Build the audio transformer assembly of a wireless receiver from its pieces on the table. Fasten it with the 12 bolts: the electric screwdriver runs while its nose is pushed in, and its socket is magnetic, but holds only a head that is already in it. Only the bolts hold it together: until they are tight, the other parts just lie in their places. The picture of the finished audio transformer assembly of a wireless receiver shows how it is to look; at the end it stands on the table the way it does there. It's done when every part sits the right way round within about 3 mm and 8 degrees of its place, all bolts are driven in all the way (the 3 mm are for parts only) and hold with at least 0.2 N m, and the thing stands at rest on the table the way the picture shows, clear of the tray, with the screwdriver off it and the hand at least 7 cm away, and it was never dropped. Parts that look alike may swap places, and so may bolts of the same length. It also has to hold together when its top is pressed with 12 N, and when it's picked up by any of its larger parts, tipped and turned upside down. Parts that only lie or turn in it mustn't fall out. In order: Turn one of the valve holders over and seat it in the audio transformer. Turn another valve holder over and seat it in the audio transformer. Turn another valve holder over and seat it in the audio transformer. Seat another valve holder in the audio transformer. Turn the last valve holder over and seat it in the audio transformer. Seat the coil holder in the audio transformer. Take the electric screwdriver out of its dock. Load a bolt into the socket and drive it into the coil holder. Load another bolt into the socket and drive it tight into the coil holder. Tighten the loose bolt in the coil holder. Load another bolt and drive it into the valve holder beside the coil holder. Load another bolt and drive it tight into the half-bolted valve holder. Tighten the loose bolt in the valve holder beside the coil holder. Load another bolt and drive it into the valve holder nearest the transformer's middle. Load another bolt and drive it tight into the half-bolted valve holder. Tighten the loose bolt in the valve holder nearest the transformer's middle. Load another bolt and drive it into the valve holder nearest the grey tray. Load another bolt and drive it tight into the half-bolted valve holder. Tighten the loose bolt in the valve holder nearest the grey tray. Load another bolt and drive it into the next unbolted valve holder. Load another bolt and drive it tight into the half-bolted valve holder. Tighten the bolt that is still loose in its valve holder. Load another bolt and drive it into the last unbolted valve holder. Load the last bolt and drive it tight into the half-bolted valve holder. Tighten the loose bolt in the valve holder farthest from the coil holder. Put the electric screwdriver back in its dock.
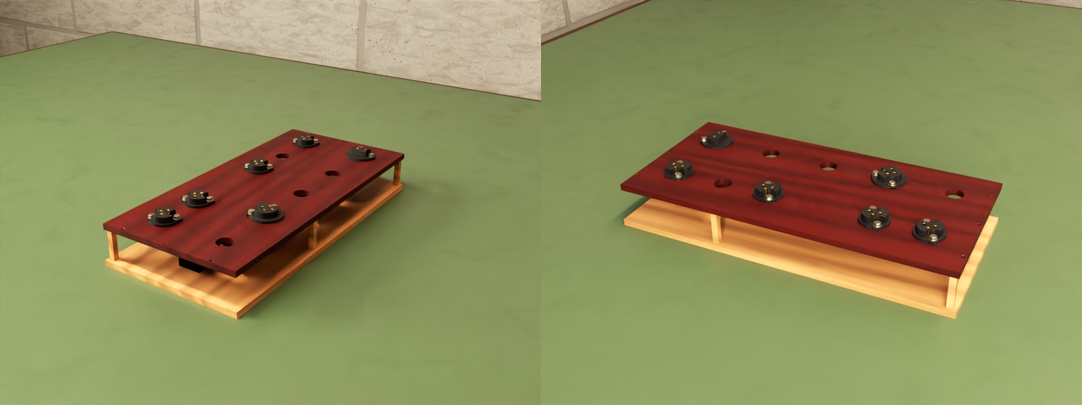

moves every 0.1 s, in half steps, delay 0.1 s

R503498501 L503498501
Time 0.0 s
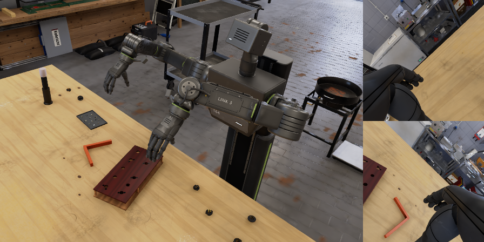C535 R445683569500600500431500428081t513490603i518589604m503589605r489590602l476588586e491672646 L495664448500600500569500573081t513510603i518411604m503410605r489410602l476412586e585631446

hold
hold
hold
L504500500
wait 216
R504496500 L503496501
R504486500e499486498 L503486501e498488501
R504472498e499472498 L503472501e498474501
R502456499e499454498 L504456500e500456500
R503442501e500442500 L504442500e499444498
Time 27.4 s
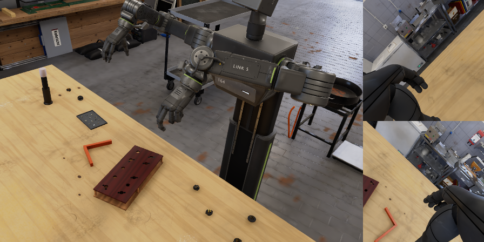C535 R445647569500600500431500428081t513490603i518589604m503589605r489590602l476588586e491635646 L501640449500600499575500567051t513493605i520431606m505429605r492466555l482467550e592599442

L562614515500522500500t500490499i500506499m500504499r500500499
L560618516500522500500t501477495i499513498m500511497r500500498l501499498
L559620515500524500500t503465489i498519496m499517495r500500497e548560480
L557620514502524499500t500507501i500497501m500498501r500500501l500500501
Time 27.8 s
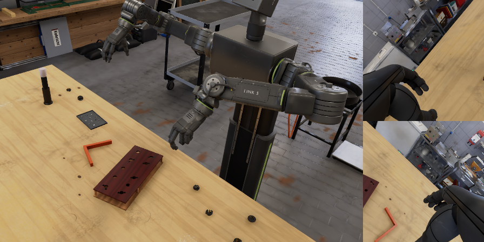C535 R445647569500600500431500428081t513490603i518589604m503589605r489590602l476588586e491635646 L511660451499600499583501556033t513481604i520437605m505435604r492466555l482467549e601609437

L557618514503522501500
L555618515503522501500
L555618515501522502500t499510501e538562492
Re499500498 L554618513500524500500
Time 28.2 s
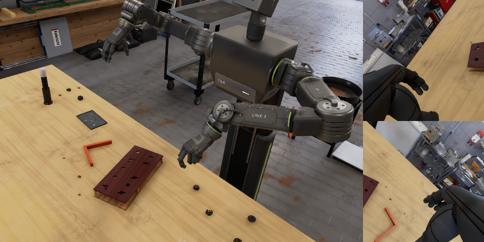C535 R445647569500600500431500428081t513490603i518589604m503589605r489590602l476588586e490635646 L521683454499600500590501543040t513486605i520434606m505434605r492466555l482467550e609620434

L557616514500524500500
L559618515500522500500e539560502
L559616515500522500500
L559616515500522500500
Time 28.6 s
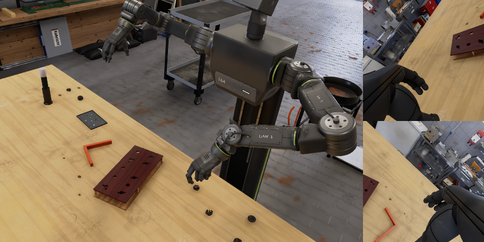C535 R445647569500600500431500428081t513490603i518589604m503589605r489590602l476588586e491635646 L530703456499600500595501530042t513488605i520434606m505433605r492466555l482467550e616630434

L558616513501522502500
L557616511501522502500
L557616511501522502500e523554513
L556610512498522501500
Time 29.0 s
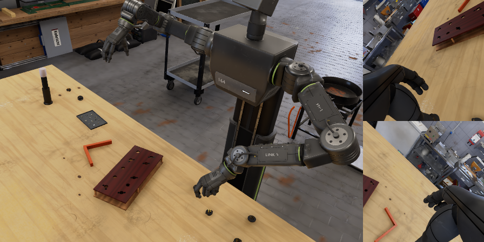C535 R445647569500600500431500428081t513490603i518589604m503589605r489590602l476588586e490636646 L539723458499600500598501518042t513488605i520434606m505433605r492466555l482467550e622640435

L553602511498522501500
L544582511500518500500
L533560508500512500500
L521534505
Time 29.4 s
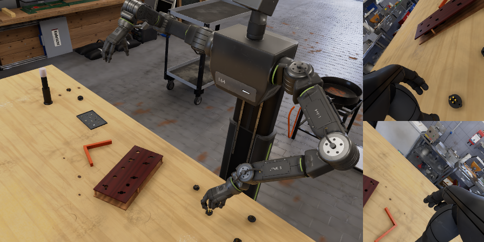C535 R445647568500600500431500428081t513490603i518589604m503589605r489590602l476588586e490635646 L547740460499600500600501506042t513488605i520434606m505433605r492466555l482467550e625649438

hold
hold
hold
hold
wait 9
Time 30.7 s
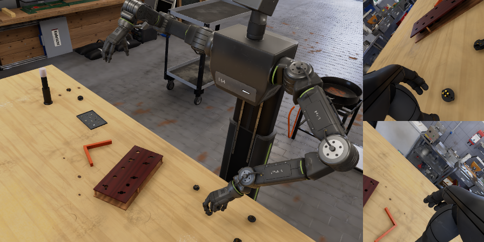C535 R445647568500600500431500428081t513490603i518589604m503589605r489590602l476588586e490635646 L549743460499600500600501504042t513488605i520434606m505433605r492466555l482467550e626651439

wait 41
L500504504
L497510511501498502500
L491520518501494502500
L490526523500490500500
L488530524500490500500
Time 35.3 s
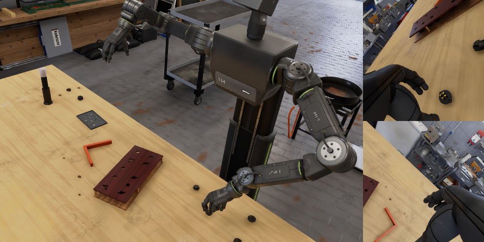C535 R445647568500600500431500428081t513490603i518589604m503589605r489590602l476588586e490635646 L548745462498600500600502506042t513488605i520434606m505433605r492466555l482467550e625653439

L487530523500490500500
L489530517
L496528509498496501500
L500526504
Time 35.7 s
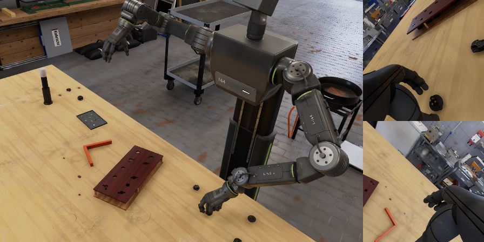C535 R445647569500600500431500428081t513490603i518589604m503589605r489590602l476588586e490635646 L545750465498600500599502511042t513488605i520434606m505433605r492466555l482467550e622660441

L503522501e493514504
L503518501
L500512500
L501508502
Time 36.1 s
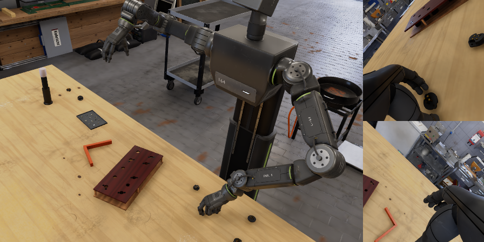C535 R445647569500600500431500428081t513490603i518589604m503589605r489590602l476588586e490636646 L545754466498600499599502512042t513488605i520434606m505433605r492466555l482467550e621663442

L501504502
L501504502
hold
Lt501499500
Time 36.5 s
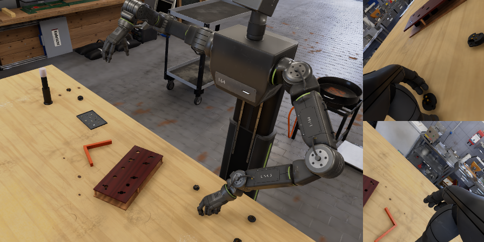C535 R445647569500600500431500428081t513490603i518589604m503589605r489590602l476588586e490636646 L545755466498600499599502512043t512489604i520434606m505433605r492466555l482467550e620663442

hold
Lt502499500
Lt502498500
hold
hold
Lt503498500
Lt503497500
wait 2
Lt503497501
Lt502494500i500505499m500504500
Lt501494500i500505500m500505500
Li500505500m500505500
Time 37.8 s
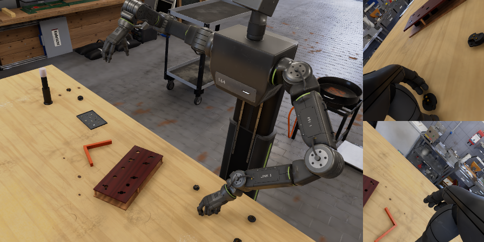C535 R445647569500600500431500428081t513490603i518589604m503589605r489590602l476588586e490636646 L545755466499600499599501512042t512489605i520435605m505434605r492466555l482467550e620663442

L503504501501498502500i500504500m500505500
Li500505500m500505500
Li500505500m500505500
Lt501499500i500505500m500505500
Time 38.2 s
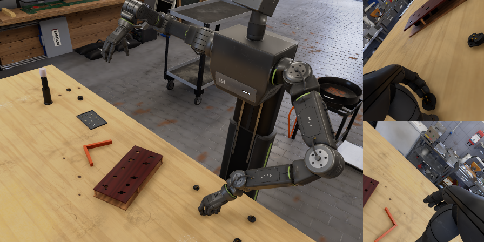C535 R445647569500600500431500428081t513490603i518589604m503589605r489590602l476588586e490636646 L545755466499600500599501512035t511488604i520441605m505441605r492466555l482467550e620663442

Li500505500m500505500
Li500505500m500505500
Li500505500m500505500
Li500506500m500505500
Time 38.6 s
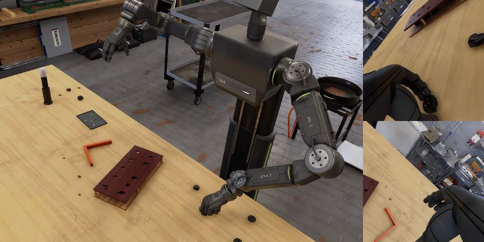C535 R445647569500600500431500428081t513490603i518589604m503589605r489590602l476588586e490636646 L545755466499600500599501512029t511489604i520447606m505447605r492466555l482467550e620663442

Li500506500m500505500
Li500507499m500505500
Li500508499m500505500
Li500508499m500506500
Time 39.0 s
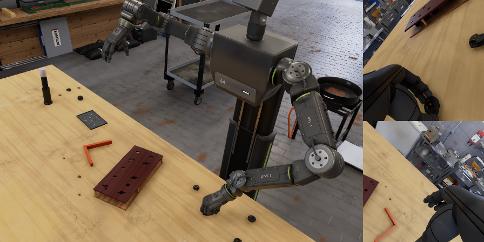C535 R445647569500600500431500428081t513490603i518589604m503589605r489590602l476588586e490636646 L544754466498600500599502513024t512488604i520450606m505452606r492466555l482467550e620663442

Lt501493500i499504499m500501499
Lt501487499i498505498m500501498r500500498l501500498
Lt502482497i498506496m499502497
Lt502484497i498508496m499504497r500500497
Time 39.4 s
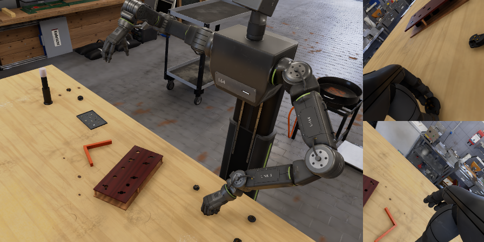C535 R445647569500600500431500428081t513490603i518589604m503589605r489590602l476588586e490636646 L545754466498600500599502513022t512488605i521453607m505455605r492466555l482467550e621663442

Lt502484497i498511496m500507498l501500498
Lt502486498r500500498
Lm500505499r500500498l500500498
Lr500500498l500500498
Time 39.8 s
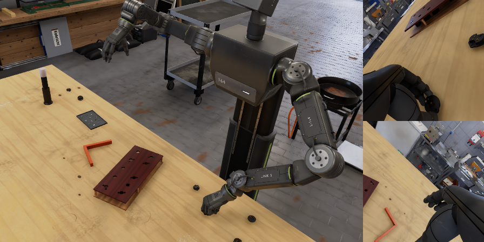C535 R445647569500600500431500428081t513490603i518589604m503589605r489590602l476588586e490636646 L545754466498600500599502513018t512485604i521452606m506456605r492467552l483467547e621663442

Lt502485497r500500498
Lr500500498l500500498
Li497511496r500500498
Lr500499498l500499498
L503504501
hold
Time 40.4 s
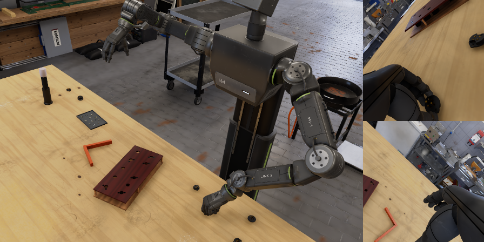C535 R445647569500600500431500428081t513490603i518589604m503589605r489590602l476588586e490636646 L545754466498600500599502513018t512485604i521452606m505457605r492467549l482467544e621663442

Lr499499499l500499499
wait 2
L504502500t502487498m500503499r500499499
L504500500t502488498i497510497m500502499
L504496500t502489499r500499500
L503490501t501490499i498509497m500501499l500500501
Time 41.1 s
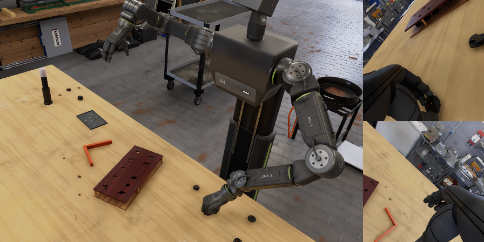C535 R445647569500600500431500428081t513490603i518589604m503589605r489590602l476588586e490636646 L545754466498600500599502513019t512485604i521452607m505456605r491465547l482465543e621663442

L501482502t501491499r500500501
L500474500r500500502
L500472500m500501500l501500501
L502474499
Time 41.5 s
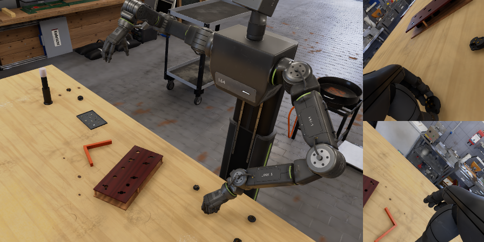C535 R445647568500600500431500428081t513490603i518589604m503589605r489590602l476588586e490636646 L545752466498600500599502513019t512486605i521453606m505456605r492465548l481465543e621662442

L503482501l501501501
L503490501t502491499
Lr500501501
Ll500500501
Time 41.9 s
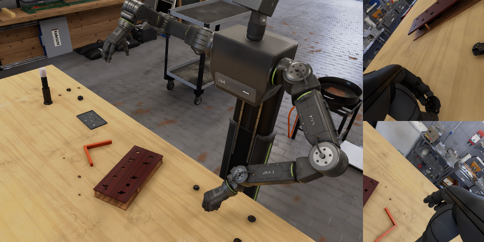C535 R445647569500600500431500428081t513490603i518589604m503589605r489590602l476588586e490636646 L545749466498600500599502513019t512486605i521453606m506456606r492464549l482466544e622660441

hold
hold
Lt503491499
hold
hold
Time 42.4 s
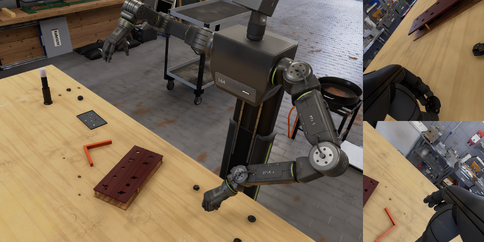C535 R445647569500600500431500428081t513490603i518589604m503589605r489590602l476588586e490636646 L545749466498600500599502513020t512486605i521453606m506456606r492465550l482466545e622660441

hold
Lt501491499
hold
hold
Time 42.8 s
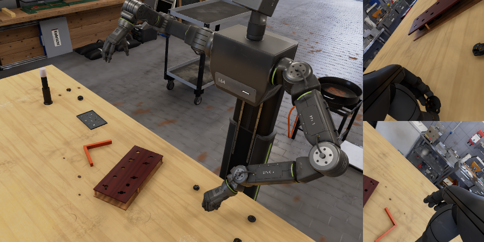C535 R445647569500600500431500428081t513490603i518589604m503589605r489590602l476588586e490636646 L545749466498600500599502513020t513486605i521453606m506456606r492465550l482466545e622660441

hold
hold
Li497507498
hold
hold
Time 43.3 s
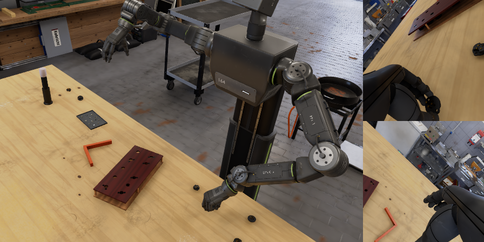C535 R445647569500600500431500428081t513490603i518589604m503589605r489590602l476588586e490636646 L545749466498600500599502513020t513486605i521452607m506456606r492465550l482466545e622660441

hold
Li499508497
hold
L503506501
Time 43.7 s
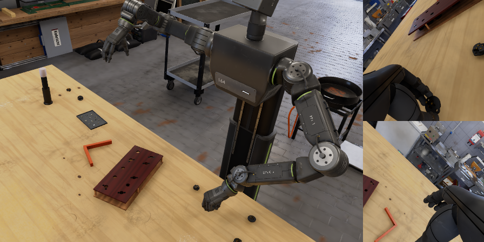C535 R445647569500600500431500428081t513490603i518589604m503589605r489590602l476588586e490636646 L545749466498600500599502513020t513486605i521453607m506456606r492465550l482466545e622660441

L504512503
L504522503
L503526501
L504524498
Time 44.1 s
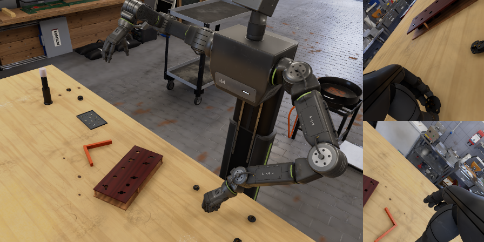C535 R445647569500600500431500428081t513490603i518589604m503589605r489590602l476588586e490636646 L545751466498600500599502512020t513486605i521453606m506456606r492465550l482466545e622661441

L502518499
L502514499
L500510500t501492499i498506498
L500506500t500497500i499503499m500501500
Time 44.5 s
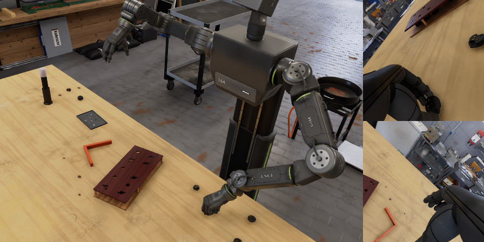C535 R445647569500600500431500428081t513490603i518589604m503589605r489590602l476588586e490636646 L545754466498600500599502513020t513486605i521453606m506456606r492465550l482466545e621663442

Lt500501500i500499500m500499500
Li500498500
Lt500502500i500497500m500497500
Lt501502500i500497500m500497500
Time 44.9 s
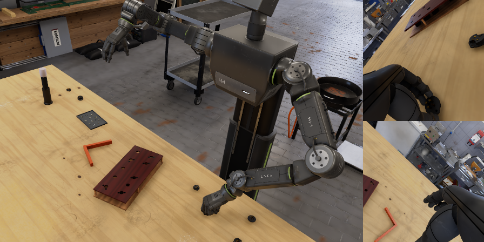C535 R445647569500600500431500428081t513490603i518589604m503589605r489590602l476588586e490636646 L544754466498600500599502513022t512488605i521452606m506455606r492465550l482466545e621664443

Lt501505500i500494500m500495500
Lt501509499i501483499m500485500r500500502l500500501
Lt501513499i499479498m500481500r500501503l500500502
Lt501513499i498479497r500502503l500500503
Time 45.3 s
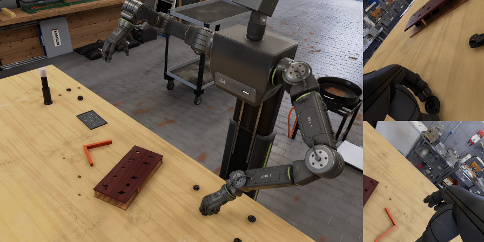C535 R445647569500600500431500428081t513490603i518589604m503589605r489590602l476588586e490636646 L544755466498600500599502513035t513491604i521441606m506445606r492466551l482466546e621664443

Li499493499r500501503
Lt499497501i500502501r500500503l500501503
Lt499494501
L502496499t499489501i500504501
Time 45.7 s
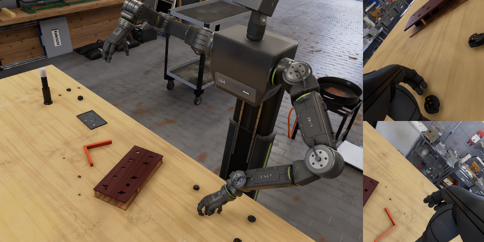C535 R445647569500600500431500428081t513490603i518589604m503589605r489590602l476588586e490636646 L545755466498600500599502513055t513500604i520431605m506434605r492467555l482467549e621664443

L504492498t499495500i500501500m500501499
L504486500t500495500i500501500m500502499r500500498l501500498e499488494
L504480503t500497500i500503500
L504476503r500500497
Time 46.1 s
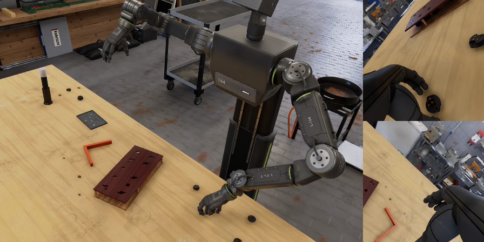C535 R445647568500600500431500428081t513490603i518589604m503589605r489590602l476588586e490636646 L545753466498600500599502513046t513493605i520433605m506435605r492467555l482467549e621663442

L505476502t500497500l500500498
L507476496t500497500r500500498
L512476492i500498500m500498501r500500502l500500502
L514476488r500500502l500500501
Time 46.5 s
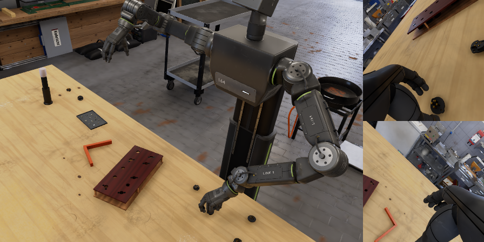C535 R445647569500600500431500428081t513490603i518589604m503589605r489590602l476588586e490636646 L546749466498600500599502513041t513489605i520436605m506435605r492467552l482467547e622660441

L516478487l500500501
L514484493r500500501l500500501
hold
hold
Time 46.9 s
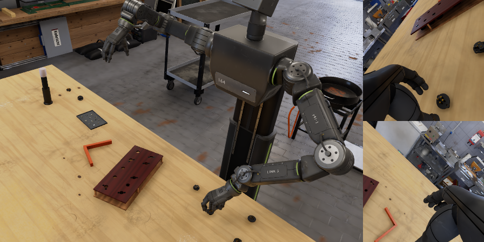C535 R445647568500600500431500428081t513490603i518589604m503589605r489590602l476588586e490636646 L548746464498600500599502513042t513488605i520434605m506434606r492467555l482467549e625657440

Ll500500501
L502500499
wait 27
L500504504
L497512511500498500500
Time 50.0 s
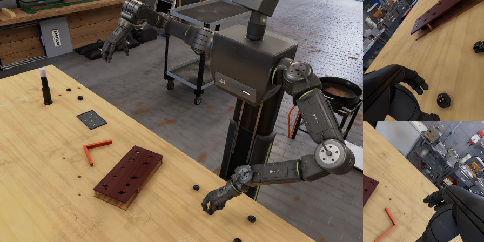C535 R445647569500600500431500428081t513490603i518589604m503589605r489590602l476588586e490636646 L548746464498600500599502513042t513488605i520434605m506434606r492467555l482467550e625657440

L497520515500496500500
L495526516500494500500
L496528513
L499528507
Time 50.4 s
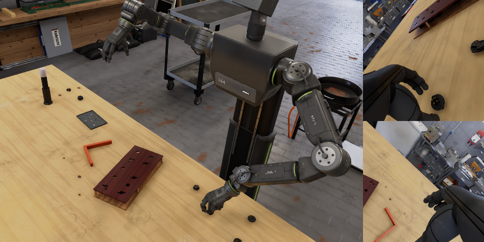C535 R445647569500600500431500428081t513490603i518589604m503589605r489590602l476588586e490636646 L547750466498600500599502515042t513488605i520434605m506433606r492467555l482467550e624660441

L502524504
L502522504
L500516500
L502510499
